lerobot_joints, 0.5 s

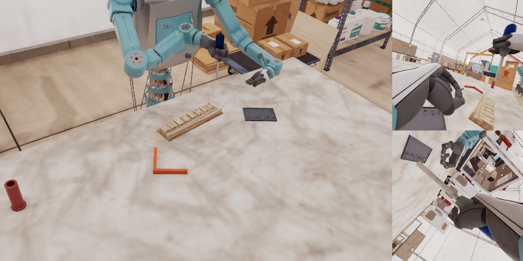R joints 64 18 -83 126 -24 -84 -15, 500 8 303, 95 -30 -5, 30 95 -1, 0, tips 37 63 103, 19 34 73, 6 33 72. L joints 28 25 -10 67 117 -72 -37, 503 162 124, -22 -91 -34, -83 36 -43, 0, tips 18 -40 106, 19 -52 108, 7 -44 70. Torso joints 292. Base. Camera 1548 -922 1060, -61 47 -64, 57 82 6
{"right_j1.pos": 64.2, "right_j2.pos": 17.5, "right_j3.pos": -82.6, "right_j4.pos": 126.0, "right_j5.pos": -24.5, "right_j6.pos": -83.9, "right_j7.pos": -14.6, "right_grip.pos": 0, "right_thumb_x.pos": 36.9, "right_thumb_y.pos": 63.1, "right_thumb_z.pos": 102.8, "right_index_x.pos": 19.4, "right_index_y.pos": 33.8, "right_index_z.pos": 73.2, "right_middle_x.pos": 5.5, "right_middle_y.pos": 32.8, "right_middle_z.pos": 72.2, "left_j1.pos": 28.1, "left_j2.pos": 25.0, "left_j3.pos": -10.3, "left_j4.pos": 67.4, "left_j5.pos": 117.4, "left_j6.pos": -71.7, "left_j7.pos": -37.4, "left_grip.pos": 0, "left_thumb_x.pos": 17.6, "left_thumb_y.pos": -39.6, "left_thumb_z.pos": 106.4, "left_index_x.pos": 19.0, "left_index_y.pos": -52.4, "left_index_z.pos": 108.0, "left_middle_x.pos": 6.5, "left_middle_y.pos": -43.5, "left_middle_z.pos": 70.1, "t1.pos": 291.7, "forward.pos": 0.0, "left.pos": 0.0, "turn_left.pos": 0.0}

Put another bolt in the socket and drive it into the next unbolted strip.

{"right_j1.pos": 67.4, "right_j2.pos": 5.1, "right_j3.pos": -80.2, "right_j4.pos": 118.1, "right_j5.pos": -20.5, "right_j6.pos": -85.3, "right_j7.pos": -18.4, "right_grip.pos": 0, "right_thumb_x.pos": 34.5, "right_thumb_y.pos": 65.6, "right_thumb_z.pos": 102.0, "right_index_x.pos": 22.3, "right_index_y.pos": 45.9, "right_index_z.pos": 55.3, "right_middle_x.pos": 5.1, "right_middle_y.pos": 43.7, "right_middle_z.pos": 57.2, "left_j1.pos": 10.2, "left_j2.pos": 14.2, "left_j3.pos": -5.4, "left_j4.pos": 81.4, "left_j5.pos": 124.2, "left_j6.pos": -51.5, "left_j7.pos": -18.1, "left_grip.pos": 0, "left_thumb_x.pos": 17.7, "left_thumb_y.pos": -40.4, "left_thumb_z.pos": 106.1, "left_index_x.pos": 19.0, "left_index_y.pos": -50.7, "left_index_z.pos": 107.1, "left_middle_x.pos": 6.4, "left_middle_y.pos": -43.7, "left_middle_z.pos": 69.6, "t1.pos": 291.8, "forward.pos": 0.0, "left.pos": 0.0, "turn_left.pos": 0.0}
